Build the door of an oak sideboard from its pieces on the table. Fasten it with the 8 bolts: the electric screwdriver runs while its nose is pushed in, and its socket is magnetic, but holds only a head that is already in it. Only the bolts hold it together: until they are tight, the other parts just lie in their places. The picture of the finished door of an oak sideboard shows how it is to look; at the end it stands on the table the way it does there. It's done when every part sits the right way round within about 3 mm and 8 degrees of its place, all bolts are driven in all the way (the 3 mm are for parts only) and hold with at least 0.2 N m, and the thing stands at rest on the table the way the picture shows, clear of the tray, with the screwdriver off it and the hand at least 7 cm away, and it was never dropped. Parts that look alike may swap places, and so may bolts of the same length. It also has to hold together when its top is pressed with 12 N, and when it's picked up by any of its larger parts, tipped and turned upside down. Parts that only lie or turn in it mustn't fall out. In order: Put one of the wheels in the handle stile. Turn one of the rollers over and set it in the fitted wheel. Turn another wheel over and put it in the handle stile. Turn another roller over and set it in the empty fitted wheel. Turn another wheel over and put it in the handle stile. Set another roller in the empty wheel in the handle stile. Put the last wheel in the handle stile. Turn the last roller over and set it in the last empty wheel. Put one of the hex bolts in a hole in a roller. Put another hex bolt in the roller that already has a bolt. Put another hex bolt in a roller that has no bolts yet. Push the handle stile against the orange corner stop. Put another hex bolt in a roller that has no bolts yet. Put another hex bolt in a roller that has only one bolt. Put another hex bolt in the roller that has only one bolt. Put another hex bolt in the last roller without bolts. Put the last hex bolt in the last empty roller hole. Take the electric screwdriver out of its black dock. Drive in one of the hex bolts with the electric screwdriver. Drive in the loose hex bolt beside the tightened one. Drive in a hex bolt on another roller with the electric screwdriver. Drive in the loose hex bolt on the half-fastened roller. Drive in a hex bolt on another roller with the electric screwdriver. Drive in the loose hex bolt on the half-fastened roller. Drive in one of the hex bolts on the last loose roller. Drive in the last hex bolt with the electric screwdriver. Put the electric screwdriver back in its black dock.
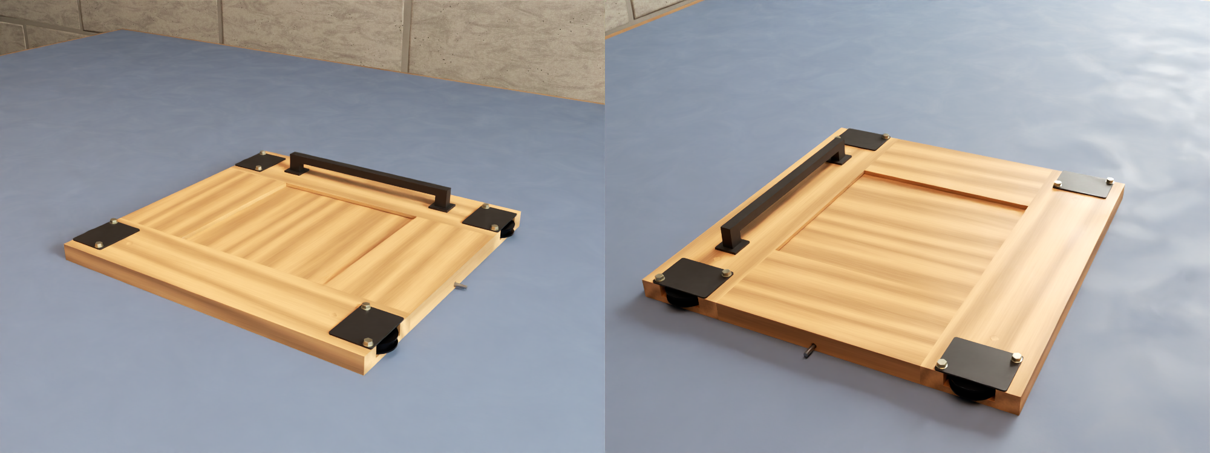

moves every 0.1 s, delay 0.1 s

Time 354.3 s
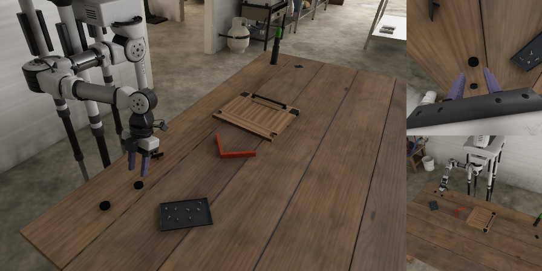C537 R449654404481594472583500444042e376591450

R498514496484500511500
R499513496484500510500
R499512497485500510500
R498511498487500509500
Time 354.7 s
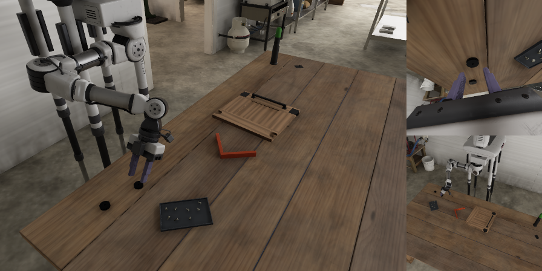C537 R448660403468582452583500444042e382590446

R498510498490500507500e512506493
R499509498493500504500
R499509499496500502500
R499508500498500501500
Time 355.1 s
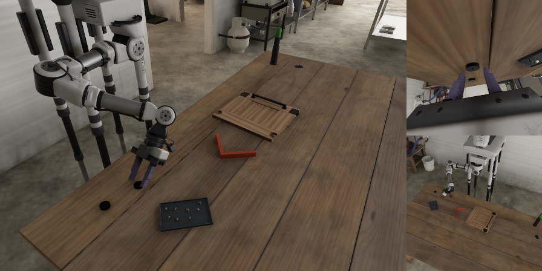C537 R448664402461572442583500444042e386592443

R500504500
hold
hold
R500500500500500500493
